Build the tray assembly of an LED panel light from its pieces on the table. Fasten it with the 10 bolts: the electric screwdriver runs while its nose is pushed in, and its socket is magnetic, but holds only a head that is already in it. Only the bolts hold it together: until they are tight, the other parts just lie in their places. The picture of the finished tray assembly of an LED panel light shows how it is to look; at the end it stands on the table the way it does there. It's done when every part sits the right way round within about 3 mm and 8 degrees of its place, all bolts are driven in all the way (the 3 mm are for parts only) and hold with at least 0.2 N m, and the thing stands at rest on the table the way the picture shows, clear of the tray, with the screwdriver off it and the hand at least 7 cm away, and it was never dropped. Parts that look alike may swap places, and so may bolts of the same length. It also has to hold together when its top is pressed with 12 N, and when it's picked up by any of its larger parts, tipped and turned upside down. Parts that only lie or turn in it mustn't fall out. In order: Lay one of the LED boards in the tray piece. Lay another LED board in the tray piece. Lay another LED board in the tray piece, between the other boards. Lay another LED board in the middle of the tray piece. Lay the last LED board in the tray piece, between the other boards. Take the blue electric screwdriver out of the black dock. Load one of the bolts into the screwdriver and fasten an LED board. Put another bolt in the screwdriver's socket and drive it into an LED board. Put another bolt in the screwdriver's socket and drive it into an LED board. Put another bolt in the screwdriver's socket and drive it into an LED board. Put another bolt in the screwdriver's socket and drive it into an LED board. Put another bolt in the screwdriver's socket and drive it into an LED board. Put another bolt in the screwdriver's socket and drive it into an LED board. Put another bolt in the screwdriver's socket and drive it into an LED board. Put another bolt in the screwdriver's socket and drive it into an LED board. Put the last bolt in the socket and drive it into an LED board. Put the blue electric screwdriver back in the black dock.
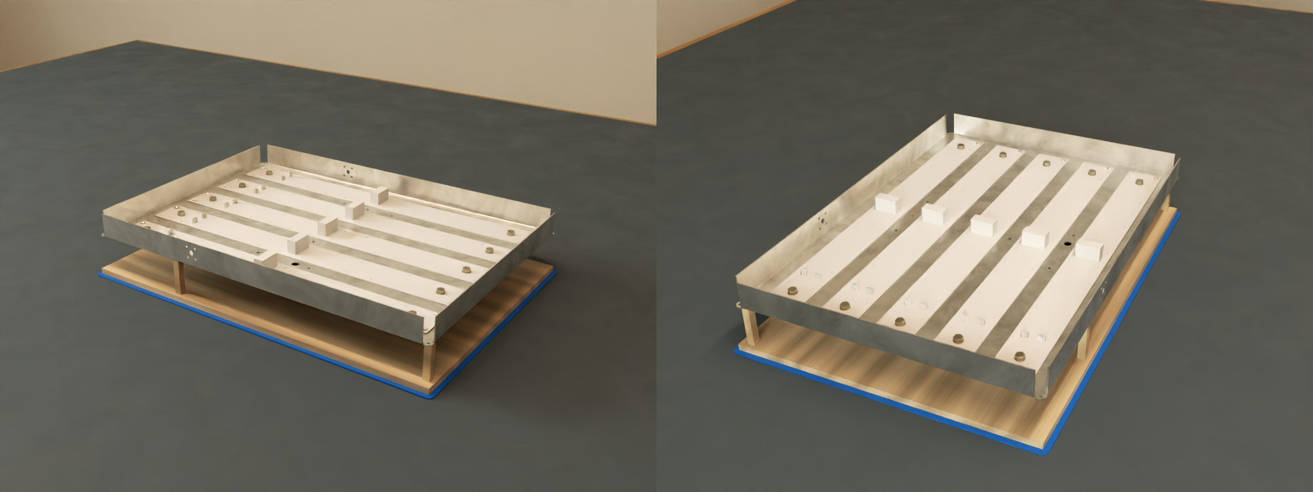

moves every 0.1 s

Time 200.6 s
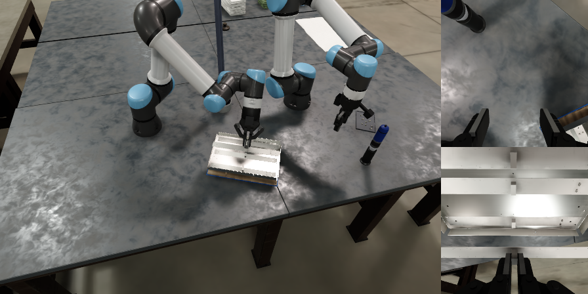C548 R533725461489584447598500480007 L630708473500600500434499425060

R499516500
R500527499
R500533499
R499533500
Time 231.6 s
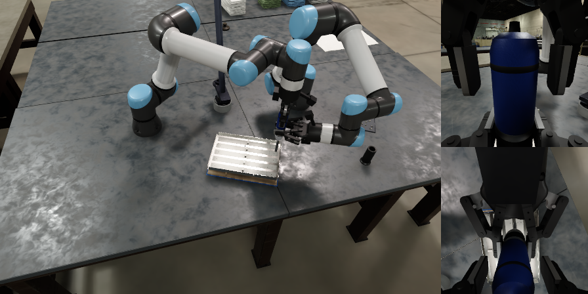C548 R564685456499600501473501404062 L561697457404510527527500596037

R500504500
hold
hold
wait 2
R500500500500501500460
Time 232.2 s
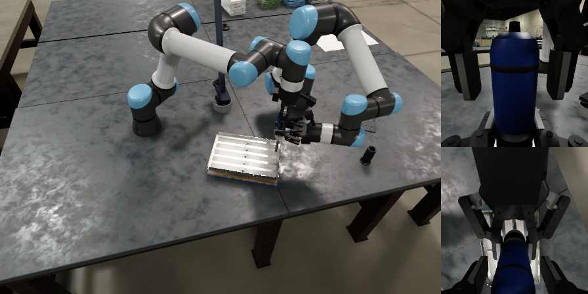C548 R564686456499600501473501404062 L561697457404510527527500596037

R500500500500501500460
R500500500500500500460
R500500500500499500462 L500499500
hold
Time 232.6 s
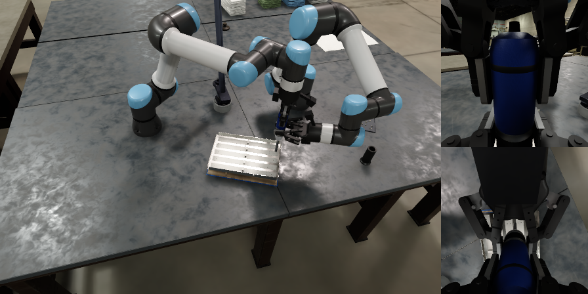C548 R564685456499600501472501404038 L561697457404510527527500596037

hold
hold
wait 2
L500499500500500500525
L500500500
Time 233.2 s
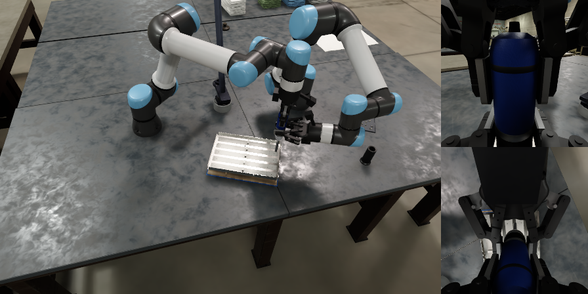C548 R564686457499600501472501404038 L561697457404510527527500596048

hold
hold
hold
L504499499
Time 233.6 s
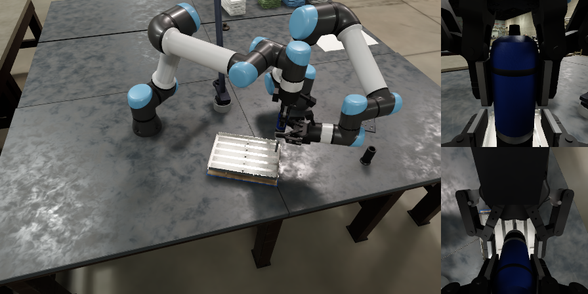C548 R564686457499600501473501404038 L561697457404510527527500596063

L510499497
L519498495
L528497492
L536497489
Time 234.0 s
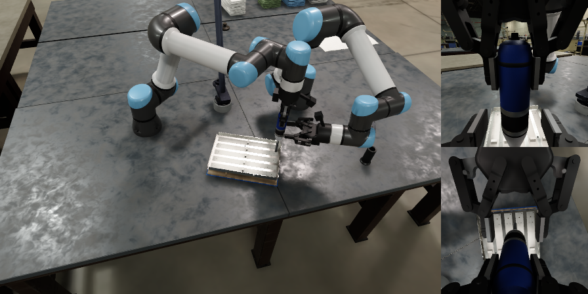C548 R564686456499600501473501404038 L571696454404511526527500596063

L541497488500501500500
R500499500 L540496489
L537496491
L529497494
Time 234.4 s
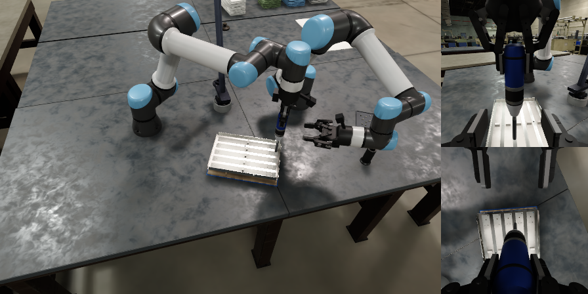C548 R564686457499600501473501404038 L588694450404511527527500596063

L521498495
L512499497
hold
hold
hold
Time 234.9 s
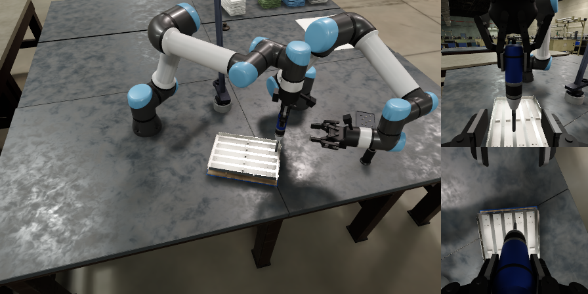C548 R564686456499600501473501404038 L592694449404511527527500596063

hold
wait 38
R499499500500499500500 L503500502500500499488
R498499500500495500500 L508502506499500498500
R496500501500490500500 L516505513498500495500
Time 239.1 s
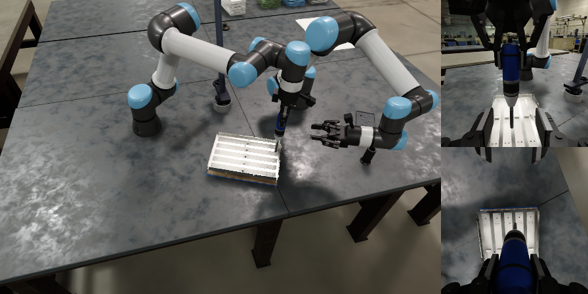C548 R564686457499600501476501403038 L594694450404512527527501596050

R493500502500484500500 L524509520497500492500
R491500502499479500500 L531512525496500490500
R489500503499475500500 L536515530496501488500
R488501503500474500500 L537517532495501487500
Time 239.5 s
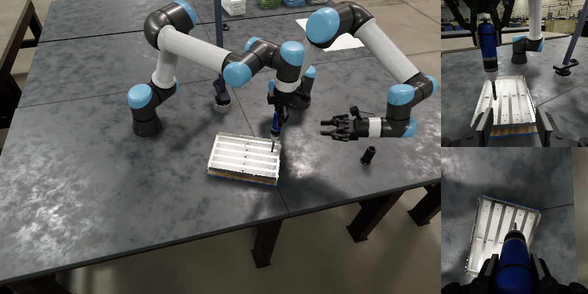C548 R560687457499600501506501400038 L607700460407526526527502596051

R488501503500473500500 L538516533495501486500
R489501503500473500500 L539515532495502486500
R489501502500472501500 L541515533495502486500
R489501501500473500500 L541516534496502486500
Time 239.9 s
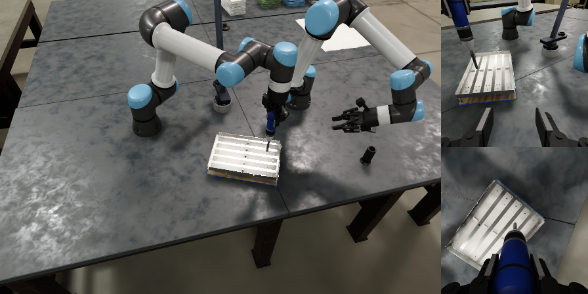C548 R555688459499600501546501411038 L624707475414544524529504596051

R489502502500473500500 L542516535496502486500
R488502502500473500500 L542516534495502486500
R488501502500473500500 L541516534495502486500
R489501502500474500500 L541516534496502486500
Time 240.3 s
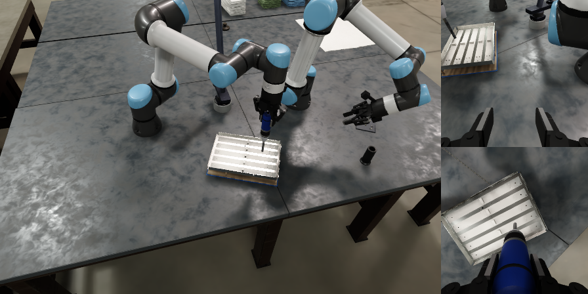C548 R549690460500600501581501441038 L645715491426563521531505595051

R490500503499476500500 L542516534496502485500
R492501502499480501500 L542515533496502485500
R494500502500484501500 L542515534496502485500
R496499501500488500500 L541516534496503486500
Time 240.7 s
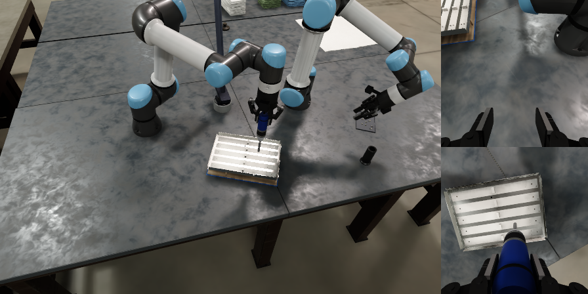C548 R546690460499600501594501467038 L663721506440578517534505594051

R497499501500492500500 L540515533496503486500
R498500500500496500500 L540515534496502486500
R499499500 L540515534496502486500
L540515533497502486500
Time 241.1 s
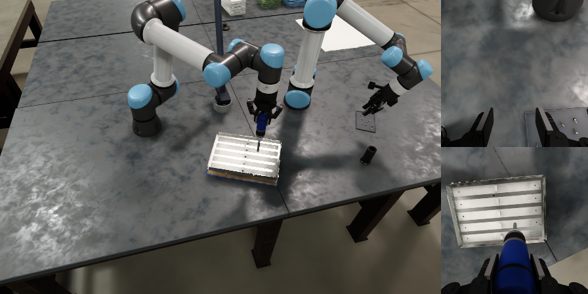C548 R545690460499600501596501472038 L681728521456589513537505593051

L541515533497502485500
R500499500 L539513530497502486500
L536512527497502487500
L530511522498502490500
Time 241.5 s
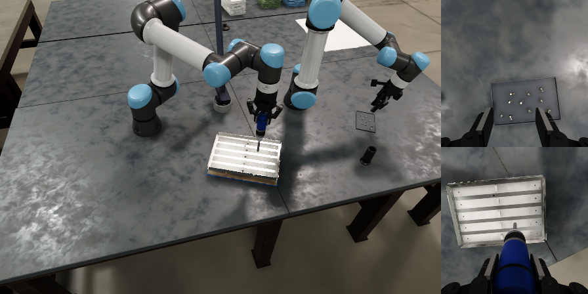C548 R545690460499600501596501472038 L697734533473596509539502592051

L521508515499502492500
L515506510499501494500
L510503507500501496500
L506503504500501498500
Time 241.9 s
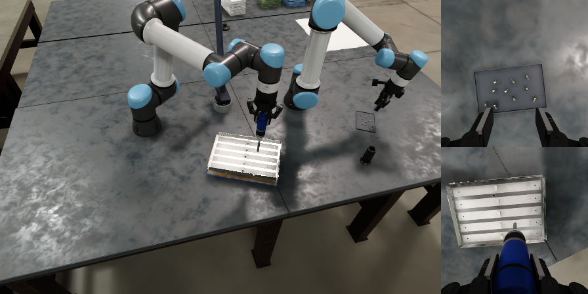C548 R545690461499600501596501472038 L703736537480598508541501591051

hold
L501500500500500499500
hold
hold
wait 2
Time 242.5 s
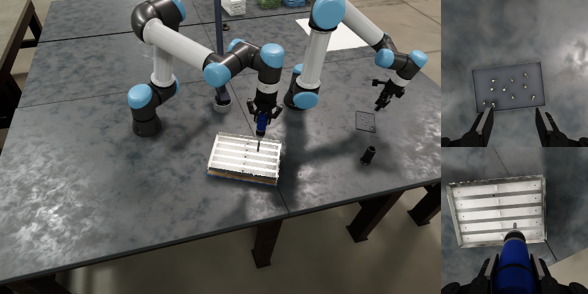C548 R545690460499600501596501472038 L703736537481598508541501591051

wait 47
L500500500500501500460
L499500500499504500460
L498500500498508500460
L498501501497513500480
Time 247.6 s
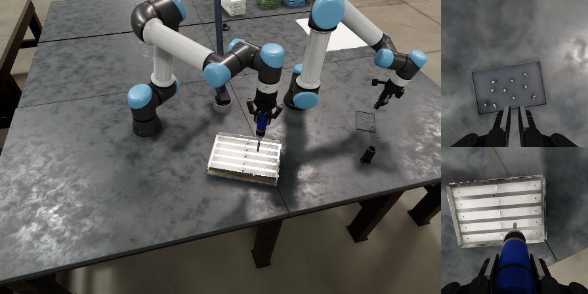C548 R545690461499600501596501472038 L703736537482598508547502588011

L497502501496518500500
L496503500495523501500
L495503500494526500500
L495502500494527500500
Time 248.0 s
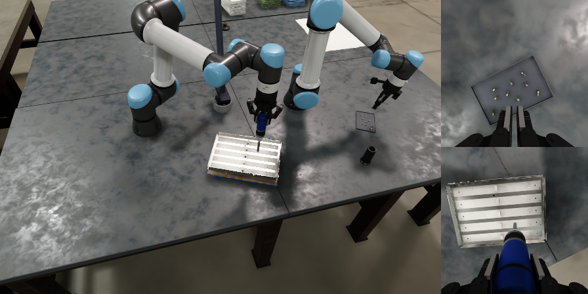C548 R545690460499600501596501472038 L702737537483598506569507572006

L495502501495527500500
L495503501495528500500
L496503500495528499500
L496503500495527499500
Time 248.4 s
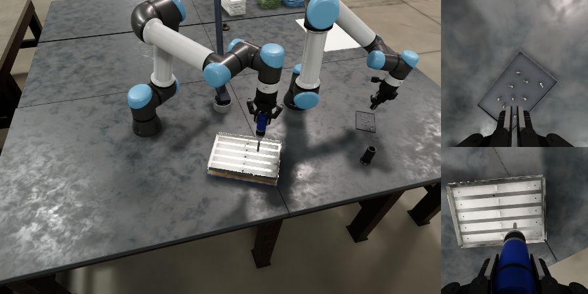C548 R545690460499600501596501472038 L699739538487599505594511532006

L496503501495527500500
L495503501496527500500
L495504500496526499500
L495503500496527499500
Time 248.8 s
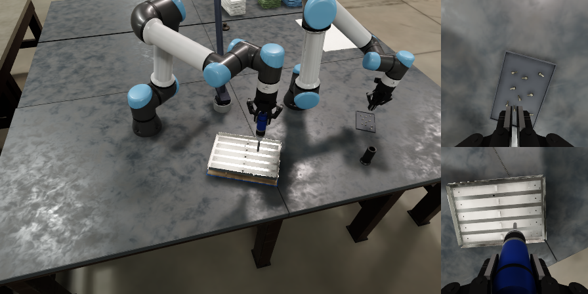C548 R545690461499600501596501472038 L697740538489599503599511491006

L495503501496528499500
L496503501496527498500
L495503500497527498500
L495503500497527499500
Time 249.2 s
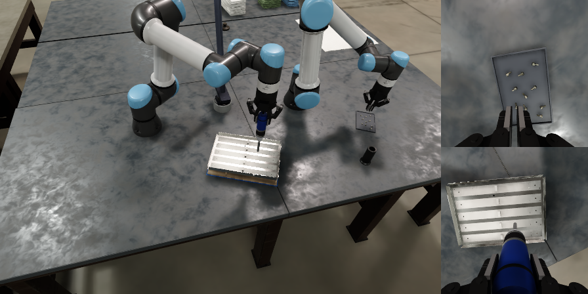C548 R545690460499600501596501472038 L695742538492600501586507450006

L496503501497527499500
L495503501497527499500
L495503500497527498500
L495503500498526498500
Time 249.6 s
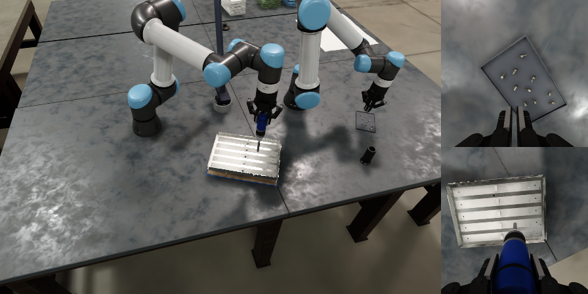C548 R545690461499600501596501472038 L693743538495600499559503419006

L495504501498524498500
L497510501498519498500
L498518501499513499500
L499519500500507500500
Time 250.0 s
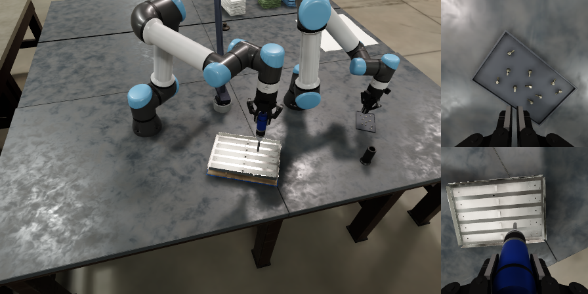C548 R545690461499600501596501472038 L692747539497600498533500406006

L499515500
L500510500
L501506500
L500503500
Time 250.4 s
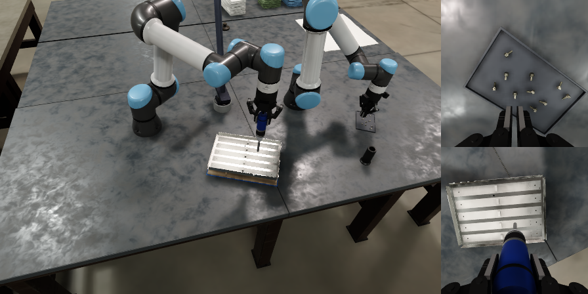C548 R545690460499600501596501472038 L692752539496600499531500405006

hold
hold
hold
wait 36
L500503500
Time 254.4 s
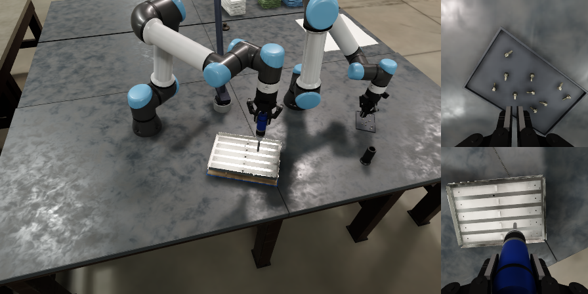C548 R545690461499600501596501472038 L692753539497600499531500405006

L500509499
L499513499
L499512500
L500509500
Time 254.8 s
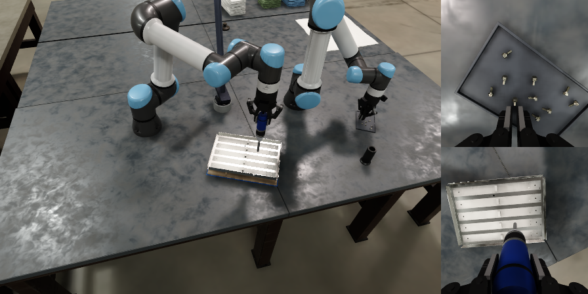C548 R545690461499600501596501472038 L692758539496600499531500405006

L501506500
L501504500
L500503500
L500503500
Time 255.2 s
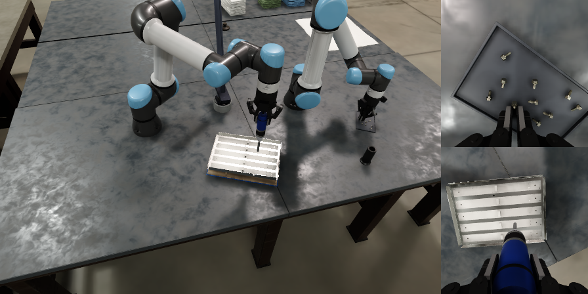C548 R545690460499600501596501472038 L692759539497600499531500405005

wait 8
L500502500
hold
L500501500
L500501500499500500495
hold
L500502500500500500500
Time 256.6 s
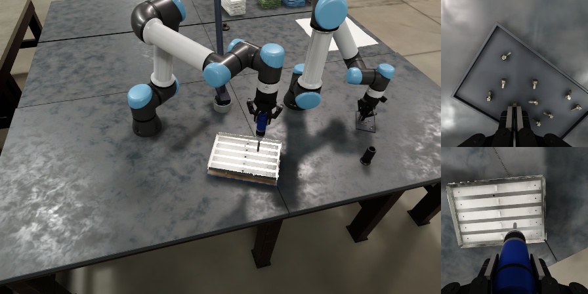C548 R545690461499600501596501472038 L692759539497600498531499405002

hold
L500497500
L500489500
L500483500
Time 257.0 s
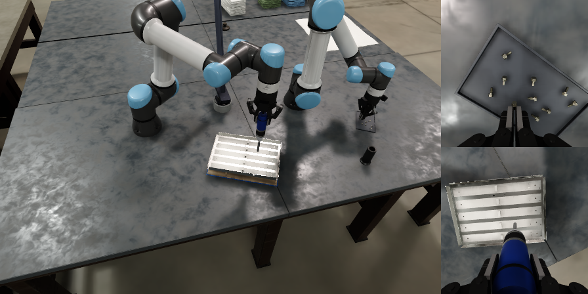C548 R545690460499600501596501472038 L692756539497600498531499405002

L500483500
L501488500
L500495500
hold
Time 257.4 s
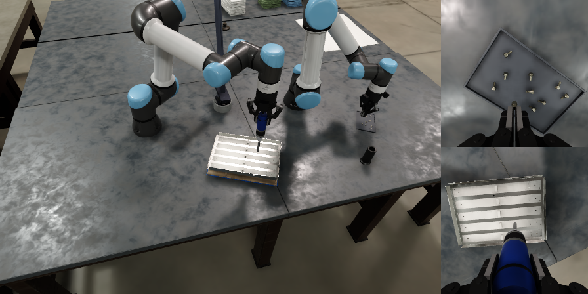C548 R545690461499600501596501472038 L692752539497600498531499405002

hold
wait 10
R504499500500498500500 L500495500
R511498500500497500500 L500487500
R521498499500495500500 L499477498500499501500
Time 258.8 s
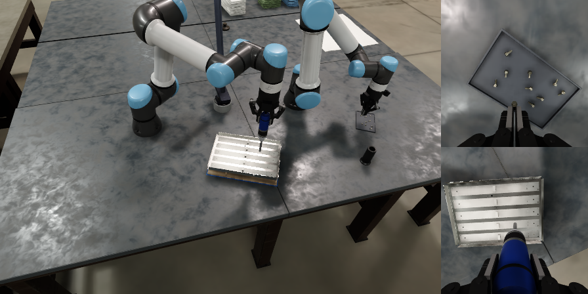C548 R549690460499600501597501475038 L692748539497600498531499405002

R529497499500493500500 L497466496501497502500
R538498498500491500500 L489465489502491505500
R545497497500489499500 L480472479504482509500
R548497496500489500500 L472487473506477512500
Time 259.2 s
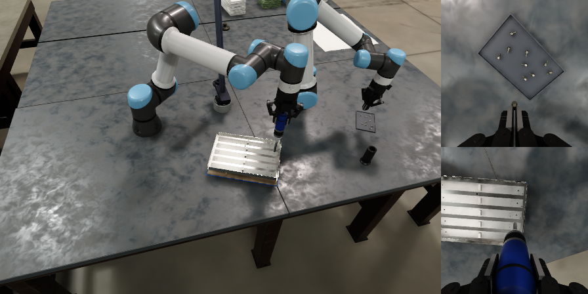C548 R566689459499600501599501489038 L685735532489599501549507413002

R550495494499489499500 L469499471507475512500
R549495494499489499500 L469506471508475512500
R548496496500488499500 L469506471509475512500
R544499496500490499500 L469506471510476512500
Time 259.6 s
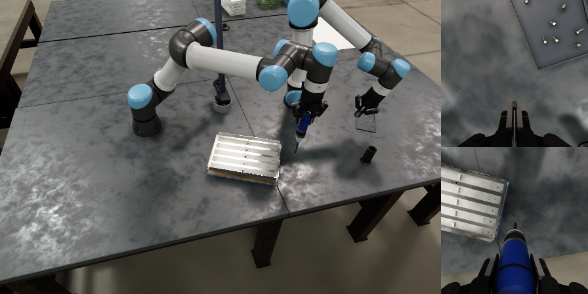C548 R587688457499600500600501507038 L672737520471595507574527439002

R538500496500492499500 L469505470511476511500
R529503497500493500500 L468506469512476511500
R519508498500495500500 L468506470513476510500
R510511499 L468507471515477510500
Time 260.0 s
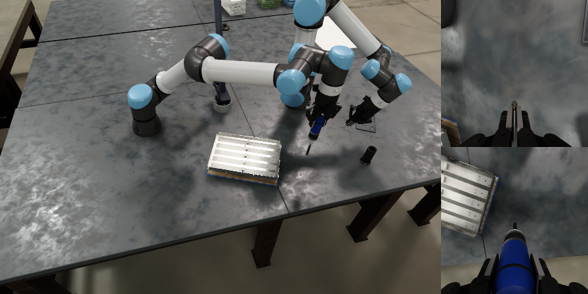C548 R598691456499600500599501515038 L658739507454588512584547475002

R504509500 L467506470516477510500
R501506500 L468505470516478509500
R501504500 L468505469517479509500
R500502500 L469505470518479509500
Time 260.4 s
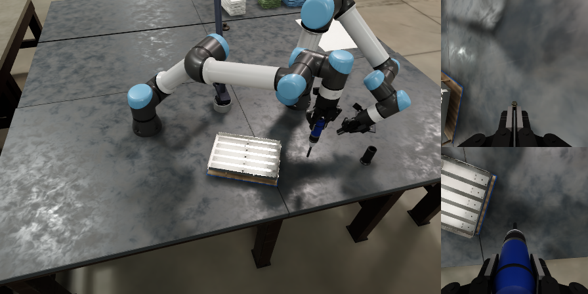C548 R599694456499600500599501515038 L644741494439578517580559515002

L468506470520479509500
L469506470520481508500
L469506471521482508500
L469505470522483508500
